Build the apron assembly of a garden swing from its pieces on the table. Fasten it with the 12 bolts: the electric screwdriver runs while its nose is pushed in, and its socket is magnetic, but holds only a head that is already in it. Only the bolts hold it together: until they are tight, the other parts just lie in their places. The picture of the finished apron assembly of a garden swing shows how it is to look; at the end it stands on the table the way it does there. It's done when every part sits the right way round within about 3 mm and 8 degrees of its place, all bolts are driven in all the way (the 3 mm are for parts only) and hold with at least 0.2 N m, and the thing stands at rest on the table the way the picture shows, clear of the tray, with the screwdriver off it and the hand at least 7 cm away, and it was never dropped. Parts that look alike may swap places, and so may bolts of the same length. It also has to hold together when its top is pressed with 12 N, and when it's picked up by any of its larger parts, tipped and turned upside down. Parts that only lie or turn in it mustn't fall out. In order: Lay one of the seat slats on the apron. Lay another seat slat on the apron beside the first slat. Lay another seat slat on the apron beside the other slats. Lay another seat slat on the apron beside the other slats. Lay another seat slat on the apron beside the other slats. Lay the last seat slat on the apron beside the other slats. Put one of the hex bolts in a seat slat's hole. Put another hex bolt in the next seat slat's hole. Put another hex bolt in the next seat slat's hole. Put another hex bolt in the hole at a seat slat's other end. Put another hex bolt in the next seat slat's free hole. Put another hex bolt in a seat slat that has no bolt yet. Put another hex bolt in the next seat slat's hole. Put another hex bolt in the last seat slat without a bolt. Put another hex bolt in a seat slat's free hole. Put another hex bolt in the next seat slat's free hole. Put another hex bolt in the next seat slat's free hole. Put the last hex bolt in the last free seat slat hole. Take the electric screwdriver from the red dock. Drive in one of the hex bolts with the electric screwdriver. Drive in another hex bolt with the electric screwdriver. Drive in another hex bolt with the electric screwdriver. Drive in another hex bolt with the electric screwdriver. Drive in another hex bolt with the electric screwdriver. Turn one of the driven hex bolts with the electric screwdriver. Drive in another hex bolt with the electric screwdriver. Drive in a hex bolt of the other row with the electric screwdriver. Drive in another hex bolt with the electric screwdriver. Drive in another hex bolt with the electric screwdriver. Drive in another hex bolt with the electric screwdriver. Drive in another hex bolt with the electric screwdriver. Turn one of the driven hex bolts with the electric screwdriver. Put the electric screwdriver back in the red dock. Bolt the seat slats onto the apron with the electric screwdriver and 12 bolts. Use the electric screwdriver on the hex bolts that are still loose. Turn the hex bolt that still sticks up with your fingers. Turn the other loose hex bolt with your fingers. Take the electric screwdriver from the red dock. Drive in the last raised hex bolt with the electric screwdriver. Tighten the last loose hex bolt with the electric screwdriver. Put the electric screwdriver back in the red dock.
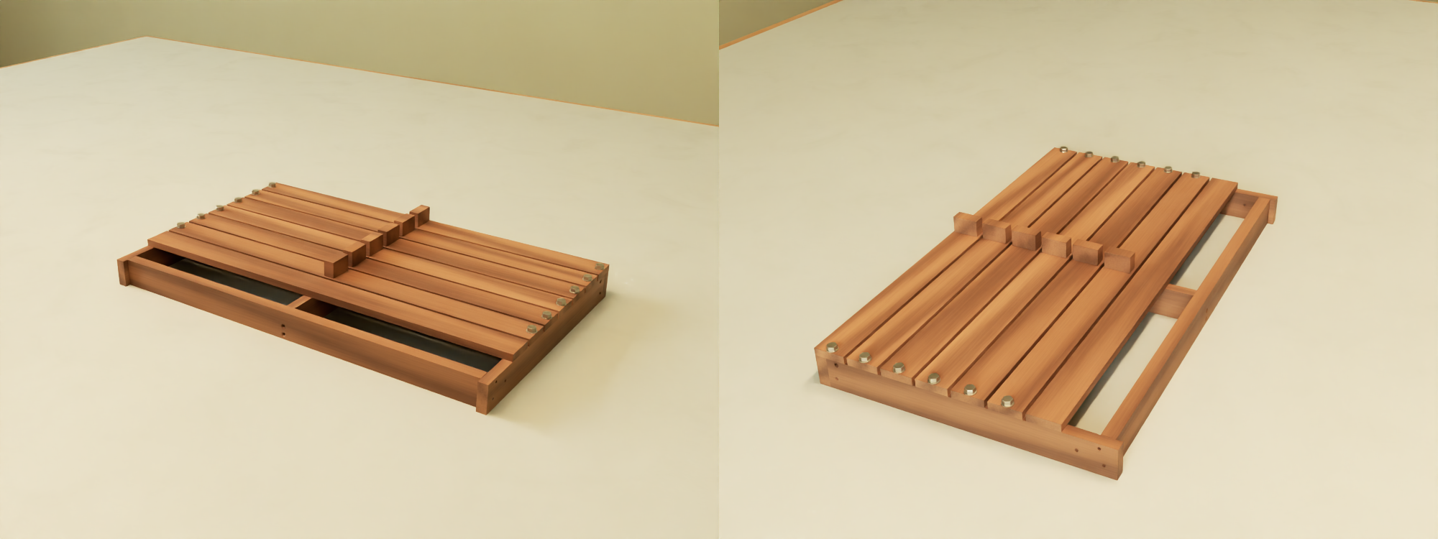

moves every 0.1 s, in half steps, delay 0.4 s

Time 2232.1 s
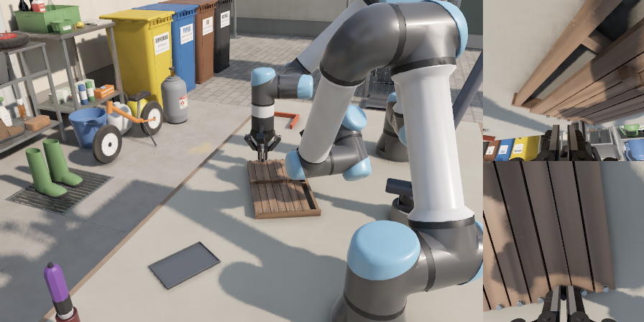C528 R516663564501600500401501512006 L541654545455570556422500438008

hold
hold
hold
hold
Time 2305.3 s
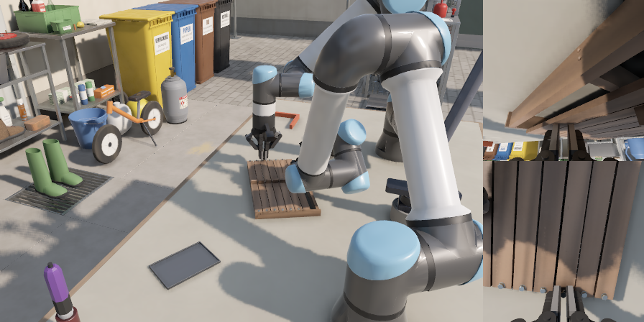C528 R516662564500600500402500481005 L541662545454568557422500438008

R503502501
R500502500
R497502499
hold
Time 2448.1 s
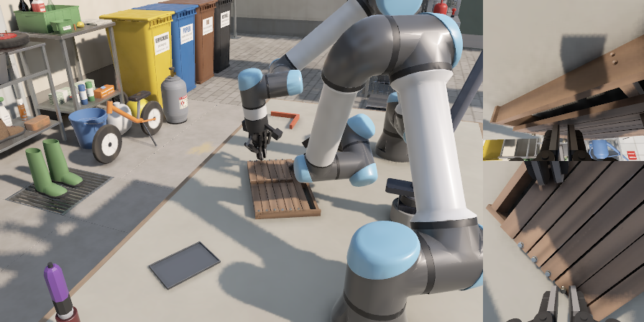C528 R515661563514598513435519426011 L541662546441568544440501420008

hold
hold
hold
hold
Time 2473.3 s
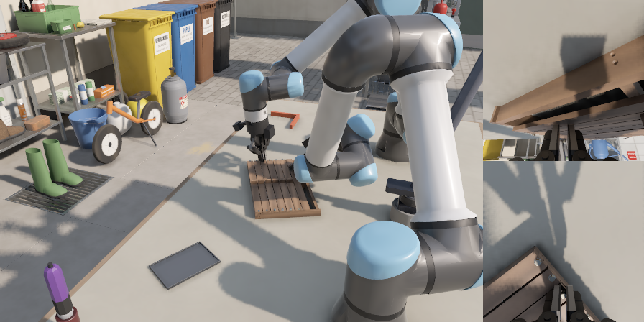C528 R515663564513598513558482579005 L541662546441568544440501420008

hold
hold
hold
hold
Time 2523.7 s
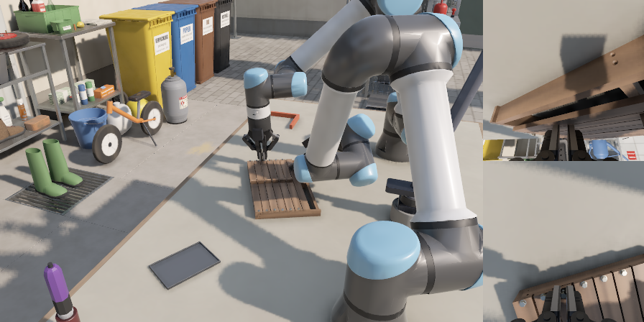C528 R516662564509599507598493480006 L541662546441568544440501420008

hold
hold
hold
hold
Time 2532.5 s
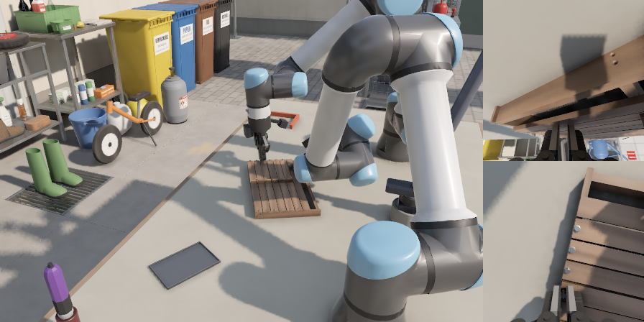C528 R516662564508599507529504404006 L541662546441568544440501420008

hold
hold
hold
hold
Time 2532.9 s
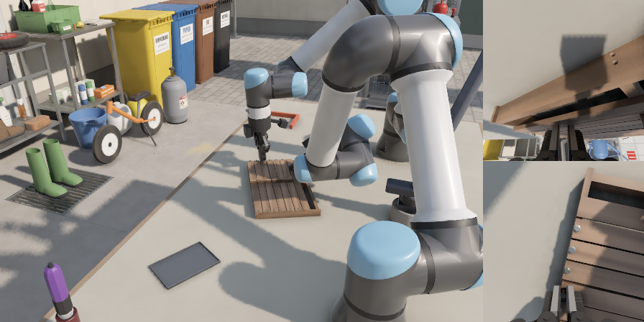C528 R516662564508599507529504404006 L541662546441568544440501420008

hold
hold
hold
hold
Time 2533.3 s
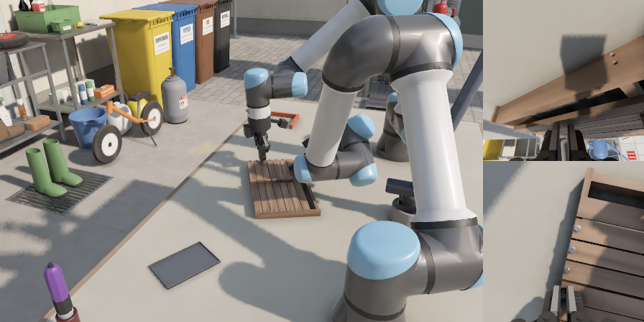C528 R516662564508599507529504404006 L541662546441568544440501420008

hold
hold
hold
hold
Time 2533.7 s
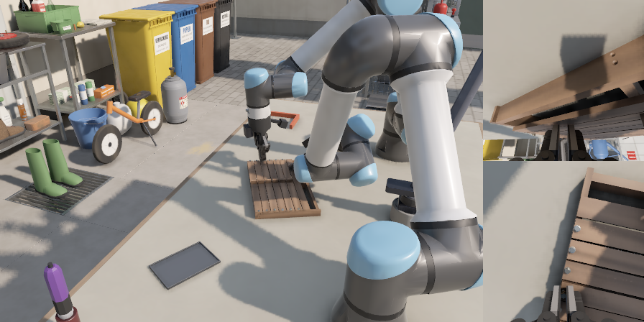C528 R516662564508599507529504404006 L541662546441568544440501420008

hold
hold
hold
hold
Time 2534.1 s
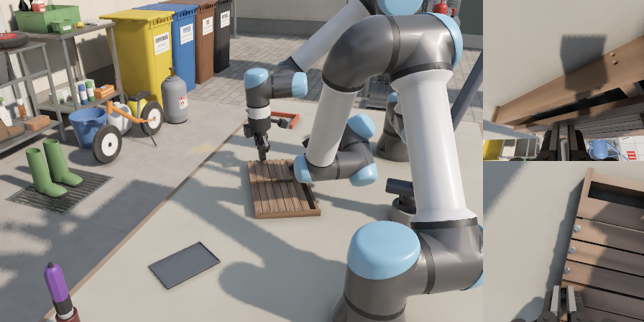C528 R516662564508599507529504404006 L541662546441568544440501420008

hold
hold
hold
R502502499
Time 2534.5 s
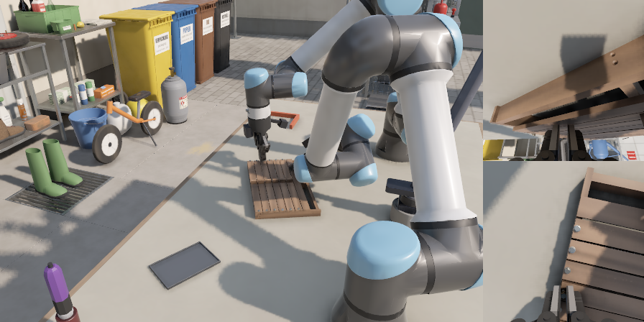C528 R516662564508599507529504404006 L541662546441568544440501420008

hold
hold
hold
hold
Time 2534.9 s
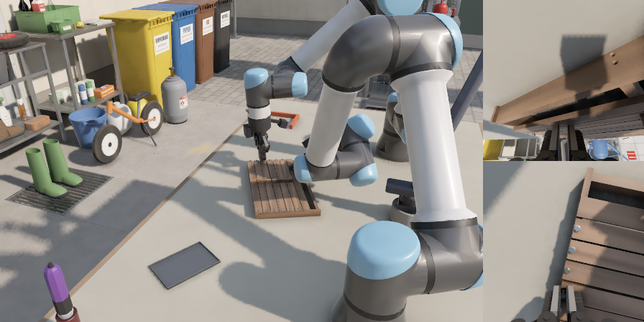C528 R516662564508599507529504404006 L541662546441568544440501420008

hold
hold
hold
hold
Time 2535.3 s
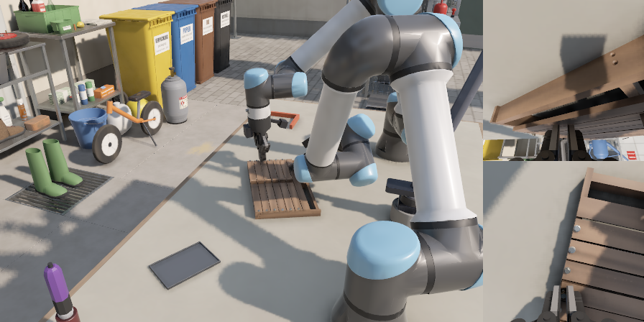C528 R516662564508599507529504404006 L541662546441568544440501420008

hold
hold
hold
hold
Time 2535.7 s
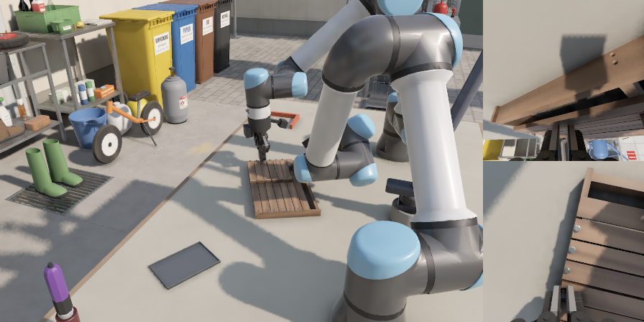C528 R516662564508599507529504404006 L541662546441568544440501420008

hold
hold
R502500499
hold
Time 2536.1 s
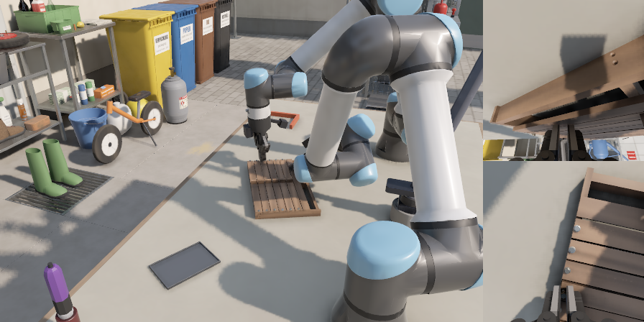C528 R516662564508599507529504404006 L541662546441568544440501420008

hold
R502498499
hold
hold
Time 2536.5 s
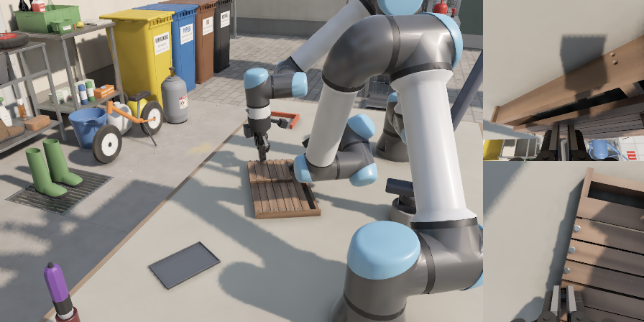C528 R516662564508599507529504404006 L541662546441568544440501420008

hold
hold
hold
hold
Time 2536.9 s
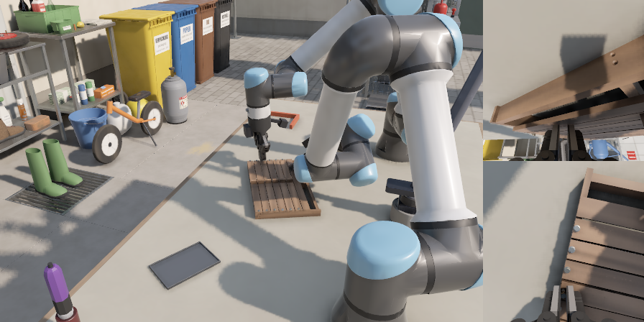C528 R516662564508599507529504404006 L541662546441568544440501420008

hold
hold
hold
hold
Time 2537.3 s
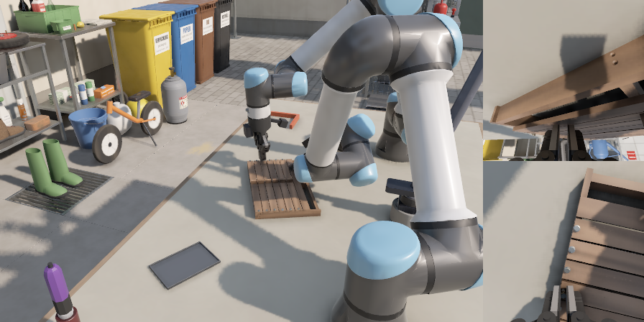C528 R516662564508599507529504404006 L541662546441568544440501420008

hold
hold
hold
hold
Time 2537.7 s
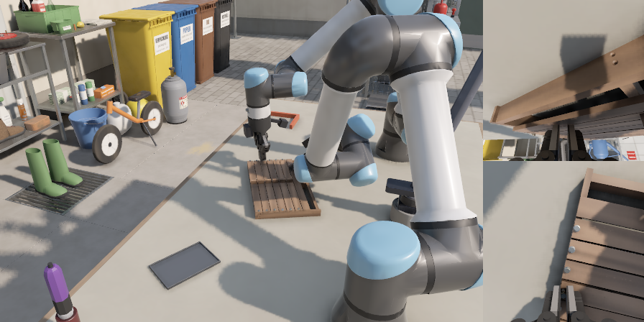C528 R516662564508599507529504404006 L541662546441568544440501420008

hold
hold
hold
hold
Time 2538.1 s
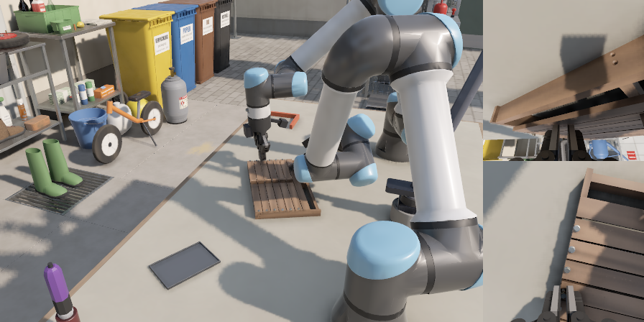C528 R516662564508599507529504404006 L541662546441568544440501420008

hold
hold
hold
hold
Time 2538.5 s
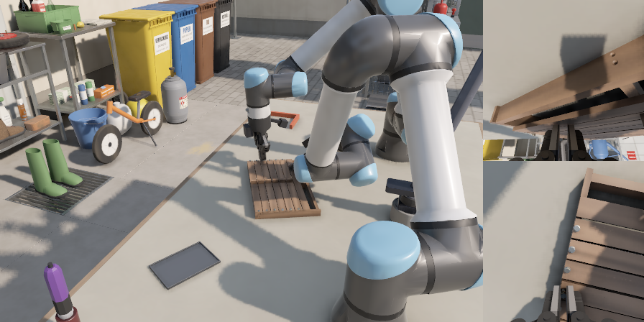C528 R516662564508599507529505404006 L541662546441568544440501420008

hold
hold
hold
hold
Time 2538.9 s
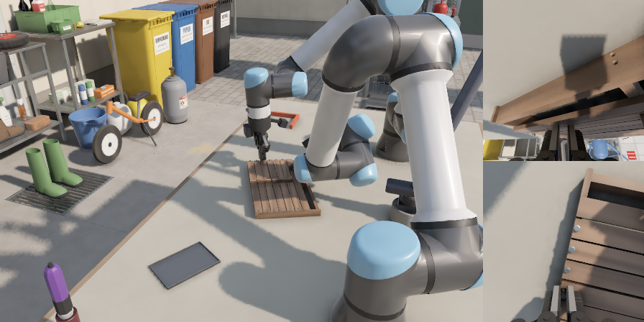C528 R516662564508599507529504404006 L541662546441568544440501420008

hold
hold
hold
hold
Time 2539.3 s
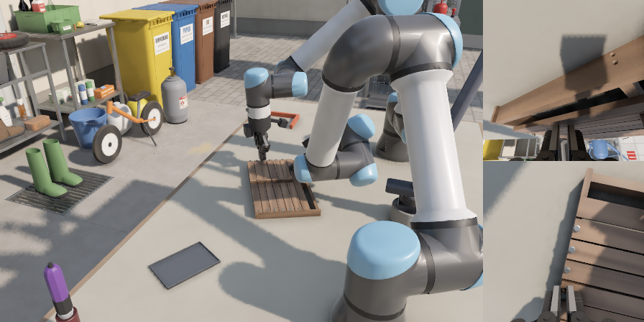C528 R516662564508599507529504404006 L541662546441568544440501420008

hold
hold
hold
hold
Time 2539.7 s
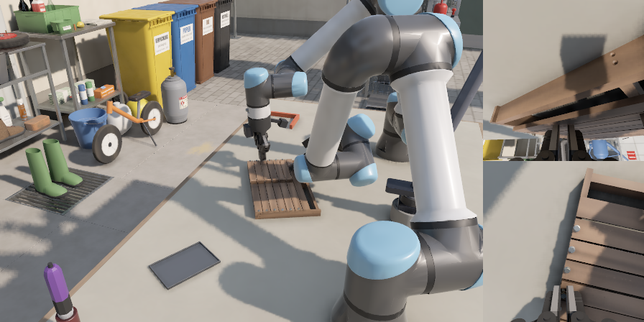C528 R516662564508599507529504404006 L541662546441568544440501420008

hold
hold
hold
hold
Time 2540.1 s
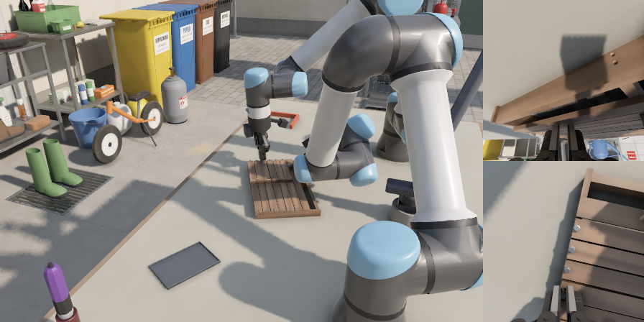C528 R516662564508599507529504404006 L541662546441568544440501420008

hold
hold
hold
hold
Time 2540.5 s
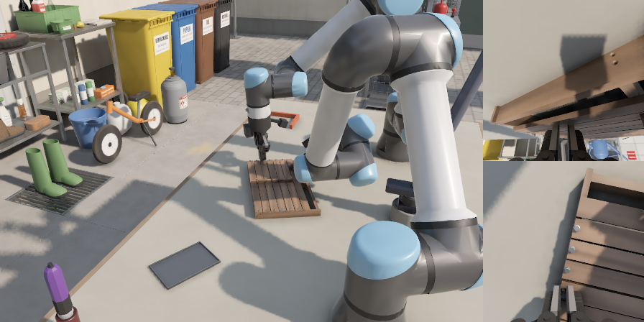C528 R516662564508599507529504404006 L541662546441568544440501420008

hold
hold
hold
hold
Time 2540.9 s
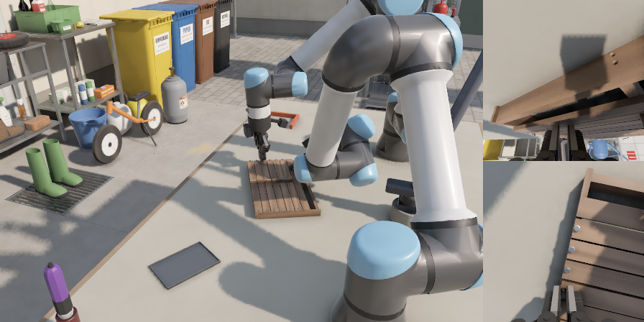C528 R516662564508599507529504404006 L541662546441568544440501420008

hold
hold
hold
hold
